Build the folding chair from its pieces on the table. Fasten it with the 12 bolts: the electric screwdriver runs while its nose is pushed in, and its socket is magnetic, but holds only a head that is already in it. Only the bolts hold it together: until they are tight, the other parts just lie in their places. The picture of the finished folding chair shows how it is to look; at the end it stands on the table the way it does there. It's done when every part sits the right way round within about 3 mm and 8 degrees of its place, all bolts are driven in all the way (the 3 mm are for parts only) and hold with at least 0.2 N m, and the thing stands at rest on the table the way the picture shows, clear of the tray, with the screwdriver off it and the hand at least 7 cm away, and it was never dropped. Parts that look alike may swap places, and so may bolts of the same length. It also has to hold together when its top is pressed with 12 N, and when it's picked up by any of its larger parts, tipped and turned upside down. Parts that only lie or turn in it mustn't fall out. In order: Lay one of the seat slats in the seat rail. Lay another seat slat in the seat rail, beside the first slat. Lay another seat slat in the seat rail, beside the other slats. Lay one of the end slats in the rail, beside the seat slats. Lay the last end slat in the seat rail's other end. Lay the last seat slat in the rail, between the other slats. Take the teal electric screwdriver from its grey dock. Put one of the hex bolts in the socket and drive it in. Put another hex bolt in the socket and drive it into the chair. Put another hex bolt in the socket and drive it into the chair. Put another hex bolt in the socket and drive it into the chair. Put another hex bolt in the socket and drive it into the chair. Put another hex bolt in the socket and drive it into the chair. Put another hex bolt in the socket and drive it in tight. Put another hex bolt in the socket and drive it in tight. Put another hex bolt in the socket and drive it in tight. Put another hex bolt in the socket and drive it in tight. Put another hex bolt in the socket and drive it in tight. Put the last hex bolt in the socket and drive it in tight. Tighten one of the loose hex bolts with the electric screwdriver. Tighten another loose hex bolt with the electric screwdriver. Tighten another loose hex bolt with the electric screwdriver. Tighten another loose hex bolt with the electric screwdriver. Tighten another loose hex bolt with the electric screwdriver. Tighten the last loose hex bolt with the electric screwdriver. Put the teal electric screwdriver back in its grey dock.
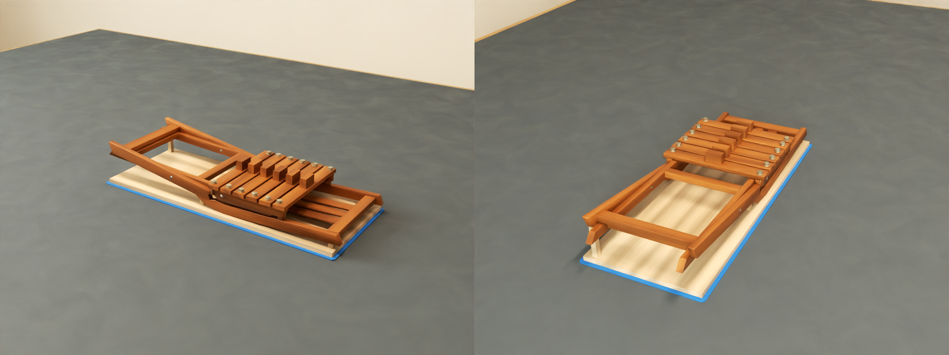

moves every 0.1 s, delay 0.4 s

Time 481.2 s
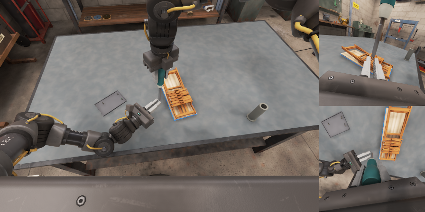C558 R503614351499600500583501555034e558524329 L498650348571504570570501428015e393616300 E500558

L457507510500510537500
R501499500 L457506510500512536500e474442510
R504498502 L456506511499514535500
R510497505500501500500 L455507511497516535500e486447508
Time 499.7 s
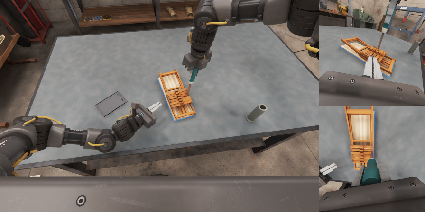C558 R540634373500600501587499549034e580539332 L503658351571518568570500428002e397619300 E500558

R500500500499498500500
R499497500499496500500
R499496499500496500500
R499496499
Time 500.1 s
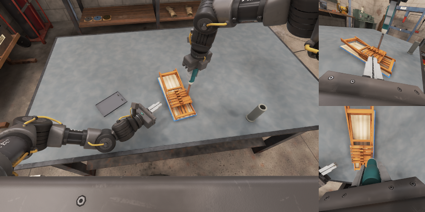C558 R541635373500600502587499549034e580539333 L503658352571518569570500428002e398619300 E500558

R499494499
R499493499
hold
hold
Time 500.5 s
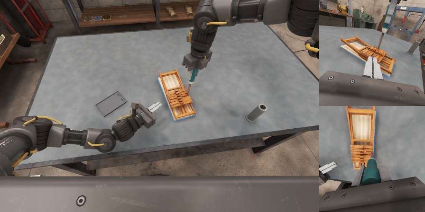C558 R540634373500600502585499553034e580538332 L503658351571518568570500428002e397619300 E500558

hold
hold
hold
hold
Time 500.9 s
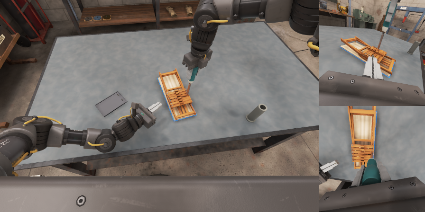C558 R540633373499600502585500553034e580537332 L503658351571518568570500428002e397619300 E500558

hold
hold
hold
hold
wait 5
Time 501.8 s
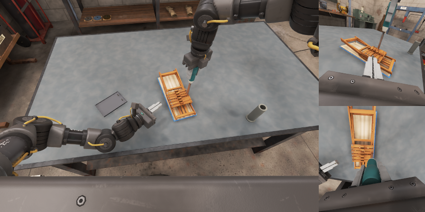C558 R540633373500600501585500553034e580537332 L503658351571518568570500428002e397619300 E500558

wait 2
R500496499
R499486498
R494474496
R482463490500501500500
R470461483
R460467476500501500500
R455477472
R451485469499501500500
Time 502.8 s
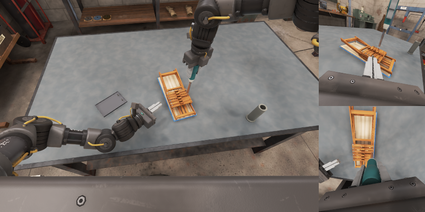C558 R539627372499600502585500553034e580532331 L503658351571518568570500428002e397619300 E500558

R452489470499502500500
R456493473e468494498
R462496477500501500500
R472500484500501500500
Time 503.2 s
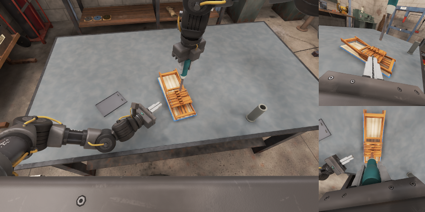C558 R525616364499600502586500552034e574527330 L503658351571518568570500428002e398619300 E500558

R481504490
R491507495
R497507498
R500505499
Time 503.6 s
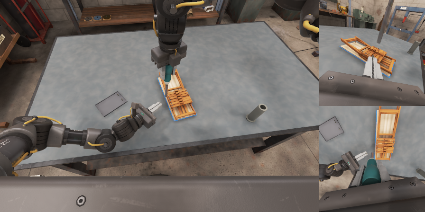C558 R508613354500600501587500550034e562524330 L503658351571518568570500428002e398619300 E500558

hold
hold
R500499500
hold
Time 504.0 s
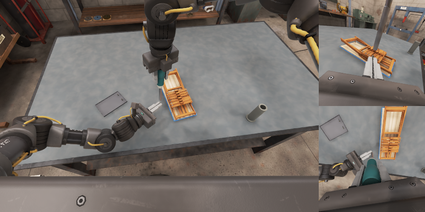C558 R503616351500600501587500549034e558526330 L503658351571518568570500428002e397619300 E500558

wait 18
L500499500
L500497500
L499493500
L499492500
L499492500
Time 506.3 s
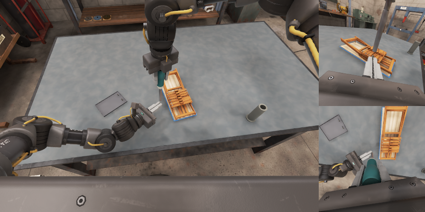C558 R503616351499600501587500549034e558527330 L503658351571518568570500428002e397619300 E500558

L501494500
L501495500
L501497499
L500498498
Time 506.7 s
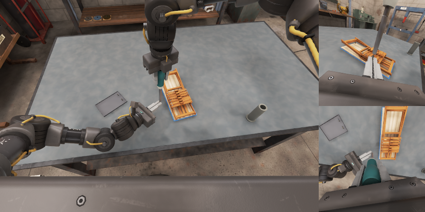C558 R503616351499600501587500549034e558527330 L503656352571518569570500428002e397618300 E500558

L500499499
L501500501
L500500501
L499500499
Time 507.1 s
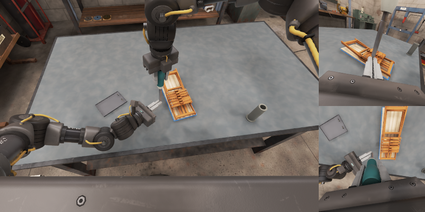C558 R503616351499600501587500549034e558527330 L503654351571518568570500428002e396618301 E500558

hold
L502499500
L501499501
L498499500
